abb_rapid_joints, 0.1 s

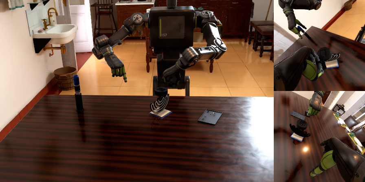R joints 32 50 -14 102 77 -85 -20, 475 -290 217, -5 5 -100, 70 71 0, 71, tips 15 -13 123, 15 103 124, 6 44 74, -10 41 66, -21 39 59. L joints 68 9 -56 56 92 -90 -65, 518 -1 187, -10 1 -100, 29 96 -1, 0, tips 18 -38 106, 18 -58 107, 7 -44 67, -10 -41 60, -22 -40 54. Torso joints 452. Base. Camera 2046 0 828, -91 -11 -40, -11 99 -4
T_ROB_R: MoveAbsJ [31.9,50.3,-13.8,102.4,76.8,-84.8,-20.0], vmax, fine, tool0;
T_ROB_R: g_MoveTo 71.1;
T_ROB_R: Set_thumb [14.8,-12.6,122.9];
T_ROB_R: Set_index [15.1,103.4,124.5];
T_ROB_R: Set_middle [6.0,43.6,74.2];
T_ROB_R: Set_ring [-10.0,40.5,66.1];
T_ROB_R: Set_little [-21.0,39.3,59.2];
T_ROB_L: MoveAbsJ [67.6,9.4,-56.1,56.2,91.7,-90.1,-65.0], vmax, fine, tool0;
T_ROB_L: g_MoveTo 0.0;
T_ROB_L: Set_thumb [18.0,-37.7,105.7];
T_ROB_L: Set_index [18.5,-57.6,106.9];
T_ROB_L: Set_middle [6.7,-44.0,67.2];
T_ROB_L: Set_ring [-9.9,-41.2,59.8];
T_ROB_L: Set_little [-21.6,-40.3,54.3];
Set_torso [451.7];
Set_base [0.0,0.0,0.0];

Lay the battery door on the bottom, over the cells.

T_ROB_R: MoveAbsJ [32.0,50.3,-13.8,102.4,76.8,-84.8,-19.9], vmax, fine, tool0;
T_ROB_R: g_MoveTo 71.4;
T_ROB_R: Set_thumb [15.2,-12.4,123.1];
T_ROB_R: Set_index [15.3,106.0,123.8];
T_ROB_R: Set_middle [6.0,43.6,74.3];
T_ROB_R: Set_ring [-10.0,39.9,65.4];
T_ROB_R: Set_little [-20.9,39.3,59.3];
T_ROB_L: MoveAbsJ [67.9,3.6,-57.6,52.6,91.9,-92.7,-70.9], vmax, fine, tool0;
T_ROB_L: g_MoveTo 0.3;
T_ROB_L: Set_thumb [17.7,-38.7,104.7];
T_ROB_L: Set_index [18.4,-56.6,106.5];
T_ROB_L: Set_middle [6.7,-44.1,67.2];
T_ROB_L: Set_ring [-10.0,-41.3,60.5];
T_ROB_L: Set_little [-21.2,-40.1,54.5];
